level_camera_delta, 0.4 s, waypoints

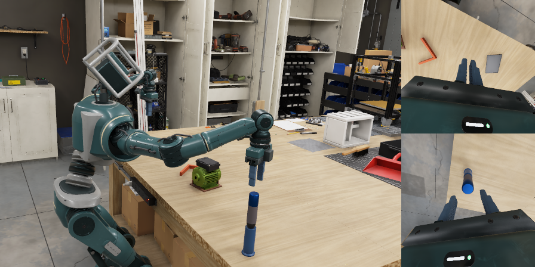R 217 509 1233, 0 100 0, 54 0 84, 54. L -254 507 2084, 0 100 0, -63 -1 78, 8. Base. Camera 795, 2 28 96, 100 -6 0

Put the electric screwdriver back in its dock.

done
